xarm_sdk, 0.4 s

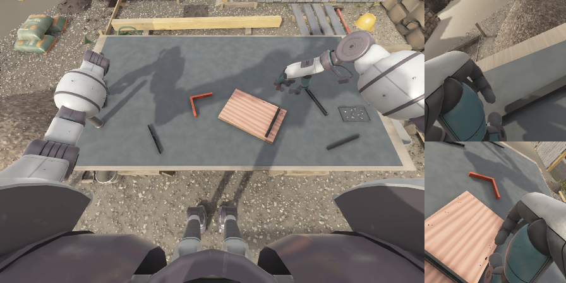R 599 -330 172, 0 0 -100, 34 94 0, 6, tips 25 39 133, 26 77 135, 9 55 93. L 677 629 24, -1 4 -100, 29 -95 -4, 8, tips 24 -38 133, 26 -78 135, 9 -54 93. Base. Head 0 68. Camera 130 0 724, 38 0 -93, 0 -100 0
right.set_servo_cartesian([599.4, -330.3, 172.4, 180.0, -0.2, 160.2])
right.set_gripper_position(46)
right.move_thumb(24.5, 39.1, 133.2)
right.move_index(26.4, 77.3, 135.4)
right.move_middle(8.6, 54.5, 92.7)
left.set_servo_cartesian([676.9, 629.4, 23.5, -177.7, 0.0, 17.2])
left.set_gripper_position(57)
left.move_thumb(24.4, -38.0, 132.9)
left.move_index(26.2, -78.4, 135.2)
left.move_middle(8.9, -54.5, 93.1)
base.move(0.0, 0.0, 0.0)
head.move(0.1, 67.9)

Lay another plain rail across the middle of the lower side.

right.set_gripper_position(47)
right.move_thumb(24.6, 39.1, 133.1)
right.move_index(26.0, 77.0, 135.3)
right.move_middle(8.6, 54.7, 93.0)
left.set_servo_cartesian([676.0, 628.3, 12.6, -178.2, 0.1, 17.2])
left.set_gripper_position(58)
left.move_thumb(23.6, -37.8, 133.5)
left.move_index(25.7, -78.1, 135.5)
left.move_middle(8.9, -54.5, 93.2)
